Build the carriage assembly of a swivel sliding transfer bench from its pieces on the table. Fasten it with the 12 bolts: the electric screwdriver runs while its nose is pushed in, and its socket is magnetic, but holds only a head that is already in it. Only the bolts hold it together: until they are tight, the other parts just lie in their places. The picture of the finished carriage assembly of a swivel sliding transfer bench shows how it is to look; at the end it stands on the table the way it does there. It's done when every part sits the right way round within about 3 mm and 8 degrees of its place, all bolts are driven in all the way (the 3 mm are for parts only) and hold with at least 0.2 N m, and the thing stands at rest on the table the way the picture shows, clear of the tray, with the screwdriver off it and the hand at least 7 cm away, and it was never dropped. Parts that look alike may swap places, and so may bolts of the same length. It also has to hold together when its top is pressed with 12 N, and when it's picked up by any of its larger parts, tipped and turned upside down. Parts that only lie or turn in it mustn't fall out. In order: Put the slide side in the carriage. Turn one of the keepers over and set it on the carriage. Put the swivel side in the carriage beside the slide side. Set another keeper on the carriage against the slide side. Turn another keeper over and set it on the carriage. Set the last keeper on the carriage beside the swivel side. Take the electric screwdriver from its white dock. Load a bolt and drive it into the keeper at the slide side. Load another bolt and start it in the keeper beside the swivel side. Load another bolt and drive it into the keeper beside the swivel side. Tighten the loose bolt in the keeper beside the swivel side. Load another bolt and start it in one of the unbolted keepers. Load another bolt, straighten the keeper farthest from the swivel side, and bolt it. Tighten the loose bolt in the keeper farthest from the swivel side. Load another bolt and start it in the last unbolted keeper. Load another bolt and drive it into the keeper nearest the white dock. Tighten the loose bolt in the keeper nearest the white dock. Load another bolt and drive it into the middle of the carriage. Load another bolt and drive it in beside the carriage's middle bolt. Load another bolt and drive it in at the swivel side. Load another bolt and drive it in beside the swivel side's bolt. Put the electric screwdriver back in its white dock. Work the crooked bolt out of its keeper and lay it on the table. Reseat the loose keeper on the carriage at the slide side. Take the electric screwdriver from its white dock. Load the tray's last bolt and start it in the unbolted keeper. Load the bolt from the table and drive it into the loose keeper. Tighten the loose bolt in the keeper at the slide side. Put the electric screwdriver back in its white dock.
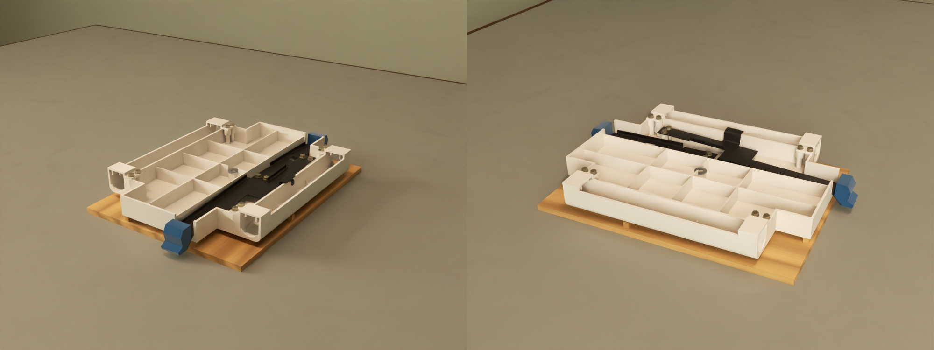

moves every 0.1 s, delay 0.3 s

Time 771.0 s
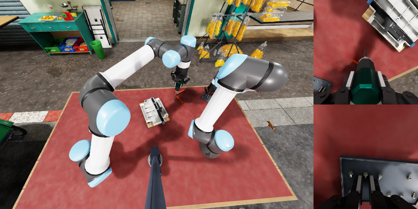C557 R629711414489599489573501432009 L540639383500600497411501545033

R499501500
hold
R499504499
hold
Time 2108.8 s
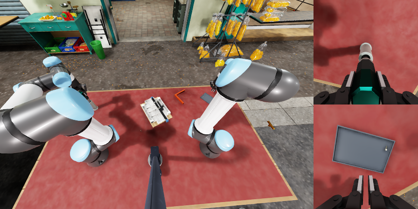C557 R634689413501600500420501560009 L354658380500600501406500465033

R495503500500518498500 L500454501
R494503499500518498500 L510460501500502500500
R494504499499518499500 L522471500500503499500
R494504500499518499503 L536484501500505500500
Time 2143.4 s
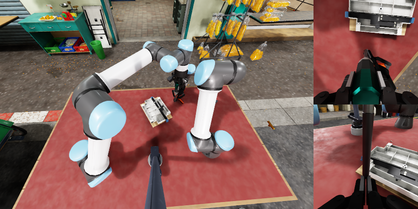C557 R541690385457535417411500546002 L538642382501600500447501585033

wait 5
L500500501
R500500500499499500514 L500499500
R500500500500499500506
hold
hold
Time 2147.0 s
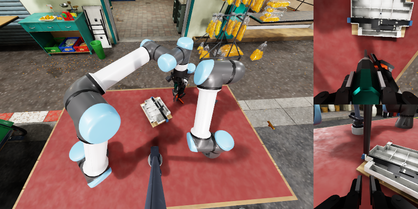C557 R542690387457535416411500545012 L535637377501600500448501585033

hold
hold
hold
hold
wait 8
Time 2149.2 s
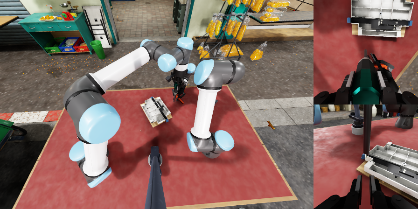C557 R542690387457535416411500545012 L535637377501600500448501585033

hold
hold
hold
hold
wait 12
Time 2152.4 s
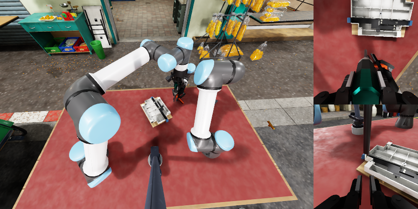C557 R542690387457535416411500545012 L535637377501600500447501585033

R508501475516500498500 L487510485500483501500
R507500466518499498500 L486509485500482500500
R506500462519499497500 L486509485499482500500
R504501463520499497503 L486509485499483501500
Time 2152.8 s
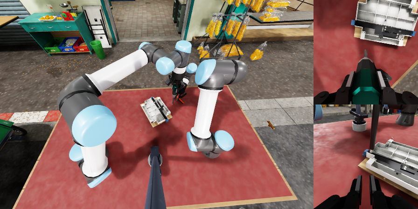C557 R545690385458543420411496545012 L531641372501600499432501574033

R504501464519499497503 L488514487500485501500
R504501464519499497495 L491520489500488501500
R503501466519499497500 L494521493499493501500
R501500468518499497500 L498515498500497500500
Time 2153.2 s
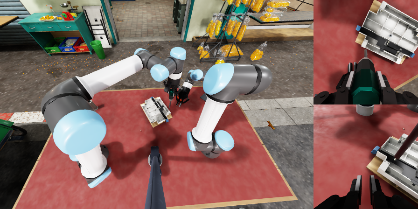C557 R548691369460565435410487541015 L525646366500600498415501553033

R499500470518498497500 L500508500
R496501472518498496500
R492501475518499495500
R488500478518498495500
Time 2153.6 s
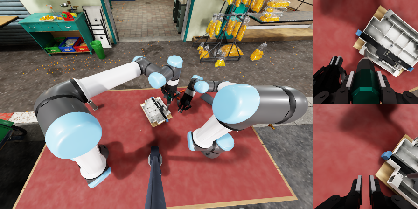C557 R548691354464581455409480536011 L523654363500600498410501545033

R485500480518498495503
R481499482518498495500
R478500486517497495495
R475501489517497495500
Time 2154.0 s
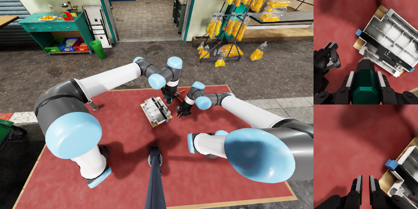C557 R543692343472594481406478526014 L523655363500600498411501545033

R471501492517498494500
R468501495517498494500
R466501497516497494500
R463500498517497494500
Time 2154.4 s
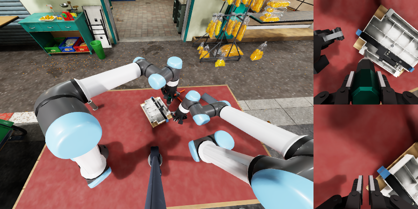C557 R532692338482598505403481517009 L523655363500600498411501545033

R462500499517497494500
R462501499517497493500
R461501500517497493500
R462502500517497493500
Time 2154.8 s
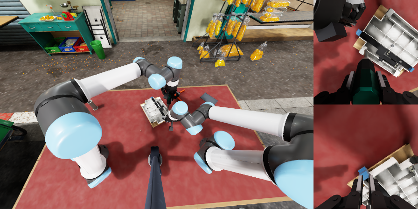C557 R519692336490596525401487510009 L523655363500600498411501545033

R465507499515498494500
R471514499512498495500
R483517501508498497500
R494517501
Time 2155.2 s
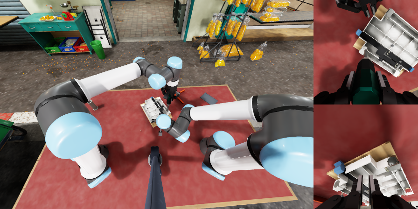C557 R502693336499588548400497504009 L523655363500600498411501545033

R500511501
hold
hold
hold
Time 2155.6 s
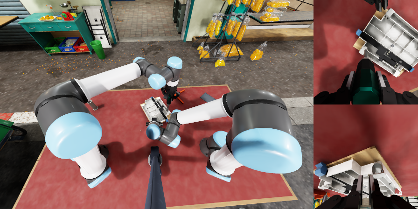C557 R496699336502583556400501502009 L523655363500600498411501545033

hold
hold
hold
hold
hold
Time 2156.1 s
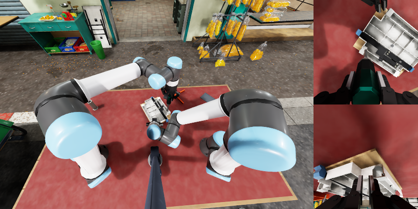C557 R496700336501583556400500502009 L523655363500600498411501545033

hold
hold
hold
hold
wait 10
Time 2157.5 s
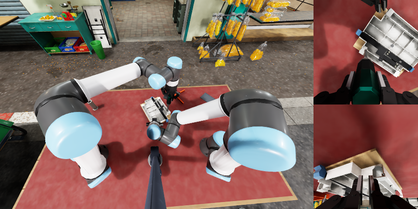C557 R496700336501583556400500502009 L523655363500600498411501545033

hold
hold
hold
hold
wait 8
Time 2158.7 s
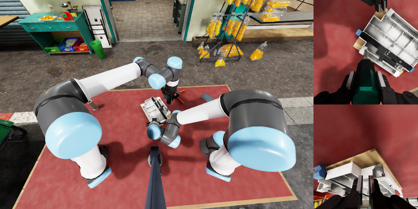C557 R496700336501583556400500502009 L523655363500600498411501545033

hold
hold
hold
hold
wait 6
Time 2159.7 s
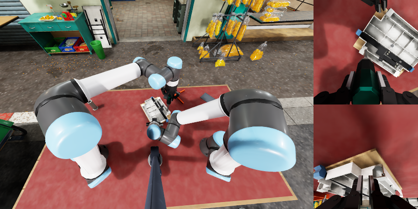C557 R496700336501583556400500502009 L523655363500600498411501545033

hold
hold
hold
hold
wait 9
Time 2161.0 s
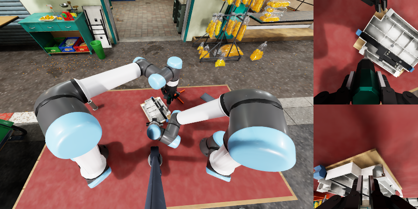C557 R496700336501583556400500502009 L523655363500600498411501545033

hold
hold
hold
hold
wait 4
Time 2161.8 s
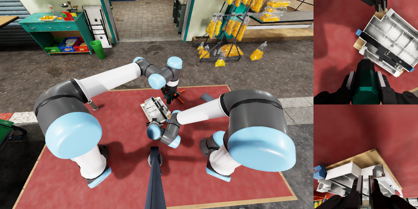C557 R496700336501583556400500502009 L523655363500600498411501545033

R500503500 L500500500
R499508500501500500500 L499503500
R499514501 L498505499
R499518502501501500500 L497505498
R500518501 L497503498
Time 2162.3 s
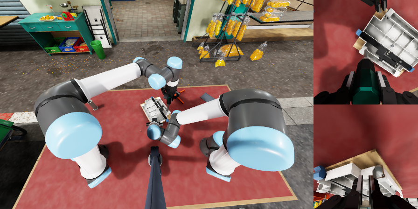C557 R496701336502582557400501502009 L523655363500600498411501545033

R500513500
R500509500
R500506500
R500504500
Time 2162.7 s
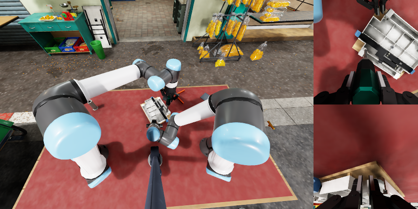C557 R496708337502582557400501503009 L522657363500600498411501545033

hold
R500504500500500500500
hold
R500504500500500500497
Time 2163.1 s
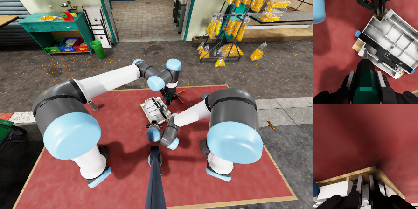C557 R496709337502582558400500503009 L522657363500600498411501545033

hold
hold
R501503501499500500503
hold
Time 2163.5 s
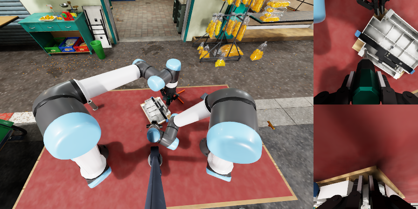C557 R496709337502581558400500503000 L522657363500600498411501545033

hold
R500502500
hold
hold
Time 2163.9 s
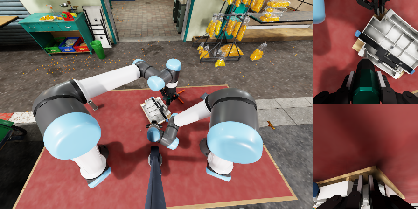C557 R496709337502582557400500503008 L522657363500600498411501545033

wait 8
L500500500
L501501500
L501502500
L500502499
L500501499
L500501500
